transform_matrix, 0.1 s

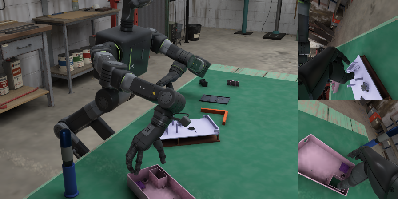R 538 -644 94, 2 4 -100, -50 -86 -4, 91, tips 15 -7 124, 20 97 127, 4 101 125, -13 102 122, -28 100 105. L 372 -206 122, 31 -41 -86, 77 64 -2, 14, tips 15 -26 124, 15 -67 125, 6 -43 74, -10 -40 66, -21 -40 60. Base. Camera 1040 -1515 719, -46 81 -37, 87 49 -1
right matrix: 0.865 -0.501 0.020 0.538 -0.502 -0.864 0.039 -0.644 -0.002 -0.044 -0.999 0.094; gripper: 0.091; thumb: 0.015 -0.007 0.124; index: 0.020 0.097 0.127; middle: 0.004 0.101 0.125; ring: -0.013 0.102 0.122; little: -0.028 0.100 0.105
left matrix: -0.554 0.771 0.313 0.372 0.655 0.636 -0.408 -0.206 -0.514 -0.021 -0.858 0.122; gripper: 0.014; thumb: 0.015 -0.026 0.124; index: 0.015 -0.067 0.125; middle: 0.006 -0.043 0.074; ring: -0.010 -0.040 0.066; little: -0.021 -0.040 0.060
base: 0.000 0.000 0.000

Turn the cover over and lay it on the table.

right matrix: 0.861 -0.509 0.002 0.535 -0.509 -0.861 0.006 -0.658 -0.001 -0.006 -1.000 0.090; index: 0.021 0.101 0.125; little: -0.029 0.101 0.104
left matrix: -0.555 0.771 0.312 0.372 0.654 0.636 -0.409 -0.206 -0.514 -0.023 -0.857 0.122
